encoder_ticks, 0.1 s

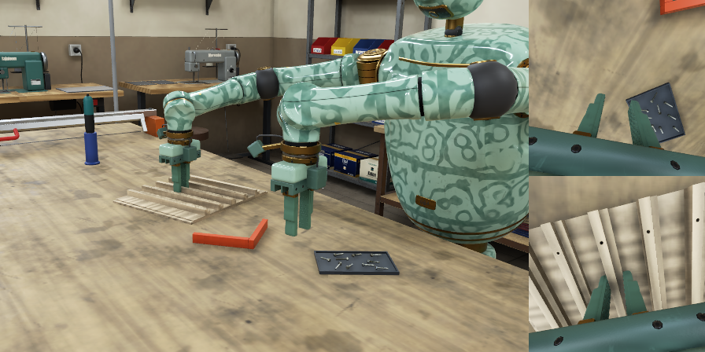R joints 89 58 -84 68 -124 97 49, 575 -470 22, -1 0 -100, -93 -37 1, 19. L joints 109 15 -104 69 -110 97 -47, 610 87 97, 0 0 -100, -94 -33 0, 34. Torso joints 213. Base. Camera 1177 814 439, -54 -80 -26, -83 56 2
3057,2707,1089,2821,634,3146,2609,19,3288,2219,867,2834,794,3147,1510,34,213,0,0,2048

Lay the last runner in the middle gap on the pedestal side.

3053,2708,1089,2822,635,3141,2611,34,3289,2219,868,2834,794,3147,1510,34,212,0,0,2048
